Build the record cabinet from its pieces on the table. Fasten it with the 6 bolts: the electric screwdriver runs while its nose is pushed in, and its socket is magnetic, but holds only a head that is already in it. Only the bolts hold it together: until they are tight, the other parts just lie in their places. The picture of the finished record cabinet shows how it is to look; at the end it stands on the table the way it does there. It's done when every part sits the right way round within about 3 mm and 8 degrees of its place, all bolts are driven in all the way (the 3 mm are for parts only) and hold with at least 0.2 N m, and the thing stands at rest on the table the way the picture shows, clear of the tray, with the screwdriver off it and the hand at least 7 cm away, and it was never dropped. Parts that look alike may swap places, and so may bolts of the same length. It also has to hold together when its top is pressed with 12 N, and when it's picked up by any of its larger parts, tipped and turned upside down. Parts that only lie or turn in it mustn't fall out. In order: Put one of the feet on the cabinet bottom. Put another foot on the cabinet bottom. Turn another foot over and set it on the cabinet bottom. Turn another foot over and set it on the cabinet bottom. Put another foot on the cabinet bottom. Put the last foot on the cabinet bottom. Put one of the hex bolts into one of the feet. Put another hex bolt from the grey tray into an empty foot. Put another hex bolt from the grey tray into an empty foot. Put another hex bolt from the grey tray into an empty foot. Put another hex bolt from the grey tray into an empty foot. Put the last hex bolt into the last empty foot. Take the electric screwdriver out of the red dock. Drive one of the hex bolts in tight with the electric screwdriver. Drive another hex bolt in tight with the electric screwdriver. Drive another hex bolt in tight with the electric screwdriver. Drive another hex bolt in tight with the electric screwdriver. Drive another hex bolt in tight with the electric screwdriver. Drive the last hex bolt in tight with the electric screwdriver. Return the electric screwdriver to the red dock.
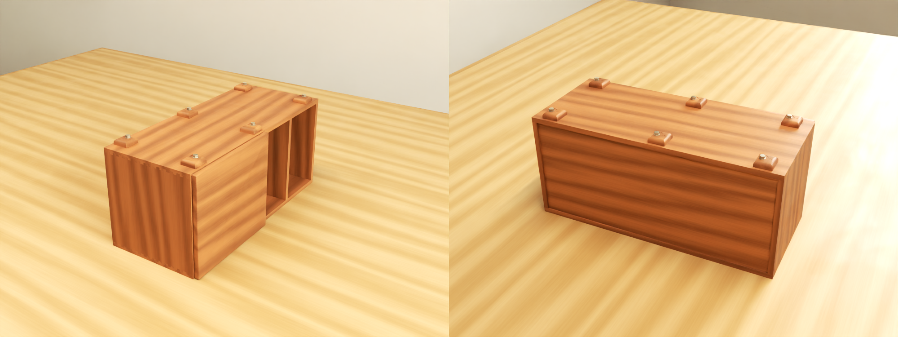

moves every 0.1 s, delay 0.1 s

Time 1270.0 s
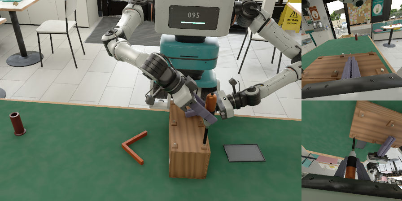C534 R553635424572569506492500600033e471597485 L539664467404529494494501600002e665623508

R500502499
R500502499
R500502500
R500502500
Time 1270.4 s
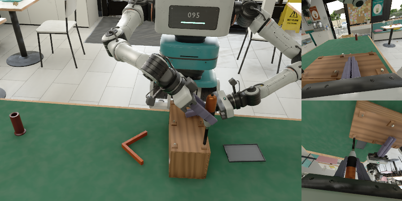C534 R554636424572569506492500600033e471597486 L539664467404529494494501600002e665623508

R499503500
R499504500
R499506499
R498507499
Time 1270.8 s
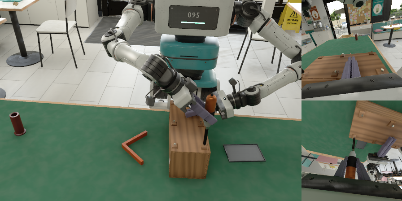C534 R553637424572569506492500600033e470598486 L539664467404529494494501600002e665623508

R499506500
R498507499
R498507499
R499507499
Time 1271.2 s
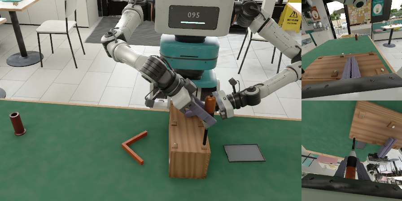C534 R553637424573568506492500600033e470598486 L539664467404529494494501600002e665623508

R499507499
hold
hold
hold
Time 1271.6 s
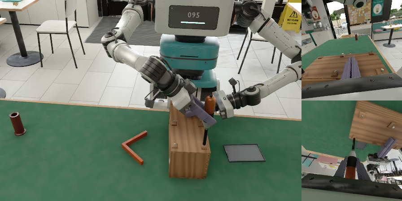C534 R553637424573568506492500600033e470598486 L539664467404529494494501600002e665623508

hold
hold
hold
hold
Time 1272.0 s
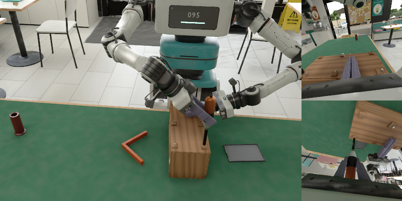C534 R553637424573568506492500600033e470598486 L539664467404529494494501600002e665623508

hold
hold
R498507500
R498509500
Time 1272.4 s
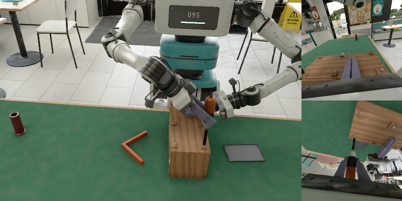C534 R553637424573568506492500600033e470598486 L539664467404529494494501600002e665623508

R498510499
hold
hold
R498509499
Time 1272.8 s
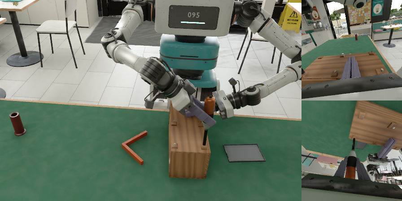C534 R553638424573568506492500600033e470599486 L539664467404529494494501600002e665623508

hold
hold
hold
R498509499
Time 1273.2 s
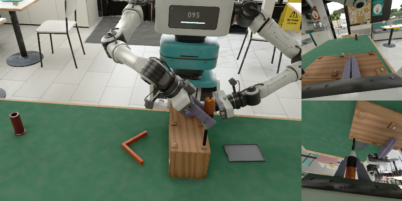C534 R553638424573568506492500600033e470599486 L539664467404529494494501600002e665623508

hold
hold
R498509499
hold
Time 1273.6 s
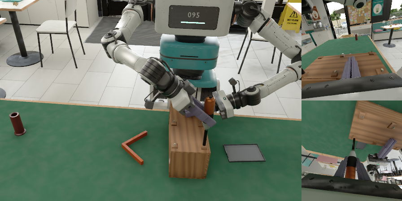C534 R553638424573568506492500600033e470599486 L539664467404529494494501600002e665623508

hold
hold
R498509499
hold
